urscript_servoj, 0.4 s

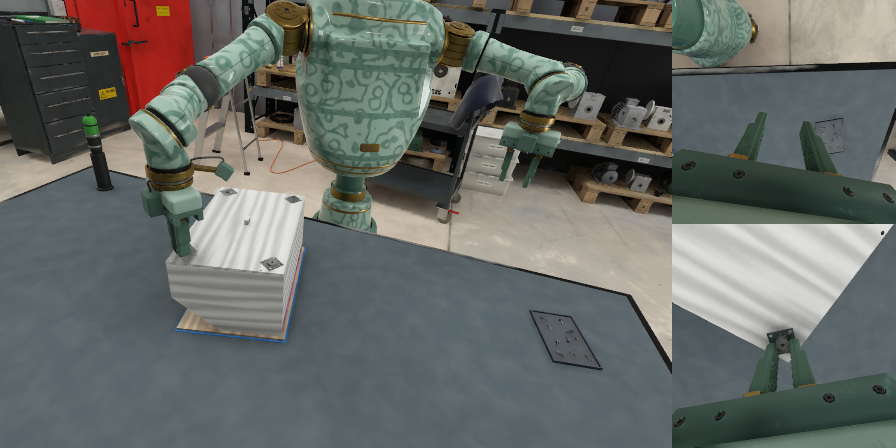R joints 60 45 -42 57 96 -115 -80, 544 -470 183, -1 0 -100, 88 48 0, 16. L joints 79 54 -77 110 120 -115 48, 443 261 262, 0 0 -100, 70 71 0, 42. Torso joints 384. Base. Camera 1129 -365 574, -83 24 -51, 23 97 10
servoj([1.0485, 0.7822, -0.7291, 0.9887, 1.6840, -2.0095, -1.3964]) # right
rq_move(217) # right
servoj([1.3844, 0.9455, -1.3364, 1.9210, 2.0868, -2.0012, 0.8324]) # left
rq_move(158) # left
set_torso([0.384])
set_base([0.000, 0.000, 0.0000])

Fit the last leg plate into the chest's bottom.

servoj([1.0435, 0.7791, -0.7293, 0.9852, 1.6763, -1.9988, -1.4024]) # right
rq_move(227) # right
set_base([0.000, 0.000, -0.0001])
